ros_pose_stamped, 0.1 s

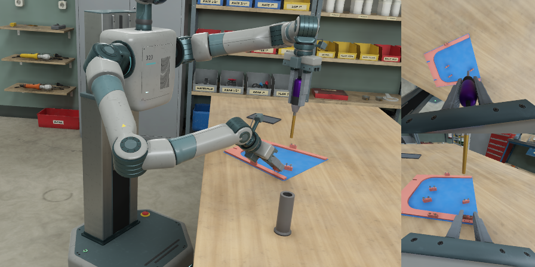R 653 13 44, 25 75 -62, 95 -32 0, 28. L 656 120 254, 0 0 -100, 95 -31 0, 34. Base. Camera 1167 -1331 632, -50 80 -33, 84 54 6
right_pose: {position: {x: 0.6534, y: 0.0126, z: 0.0439}, orientation: {x: -0.730, y: -0.526, z: -0.355, w: 0.255}}
right_gripper: {position: 0.0283}
left_pose: {position: {x: 0.6564, y: 0.1200, z: 0.2543}, orientation: {x: -0.811, y: -0.586, z: 0.001, w: 0.002}}
left_gripper: {position: 0.0339}
base: {forward: 0.0000, left: 0.0000, turn_left: 0.000}

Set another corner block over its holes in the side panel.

right_pose: {position: {x: 0.6530, y: 0.0123, z: 0.0327}, orientation: {x: -0.730, y: -0.526, z: -0.355, w: 0.255}}
right_gripper: {position: 0.0000}
left_pose: {position: {x: 0.6553, y: 0.0629, z: 0.2462}, orientation: {x: -0.811, y: -0.586, z: -0.001, w: 0.002}}
left_gripper: {position: 0.0000}
base: {forward: 0.0001, left: -0.0001, turn_left: 0.000}
